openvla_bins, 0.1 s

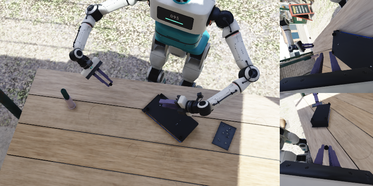R -184 -60 1777, 66 59 47, -64 76 -6, 18. L 130 57 1659, -74 -8 67, 51 58 63, 25. Base. Camera 1661, -4 -45 -89

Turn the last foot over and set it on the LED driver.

145 128 122 128 146 123 0 119 113 131 138 109 138 60 128 128 128
